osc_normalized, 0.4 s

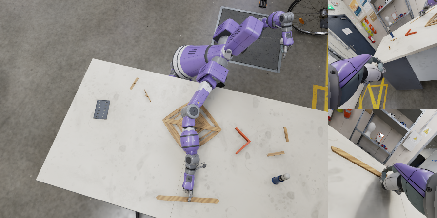R 216 -923 -8, 6 -37 -93, 16 -91 37, 0, tips 33 78 94, 29 110 121, 6 41 64, -10 38 59. L 499 192 164, 11 -18 -98, -52 83 -21, 0, tips 32 -78 95, 29 -110 122, 6 -40 64, -10 -38 59. Base. Camera 193 -1122 1689, -18 36 -92, 93 38 -3

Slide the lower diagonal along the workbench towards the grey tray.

[0.000, 0.000, 0.000, 0.000, 0.000, 0.000, 1.00, 0.000, 0.000, 0.000, 0.000, 0.000, 0.000, 0.000, 0.000, 0.000, 0.000, 0.000, 0.000, 0.000, 0.000, 0.000, 0.000, 0.000, 0.000, 1.00, 0.000, 0.000, 0.000, 0.000, 0.000, 0.000, 0.000, 0.000, 0.000, 0.000, 0.000, 0.000, -0.035, 0.011, 0.000]
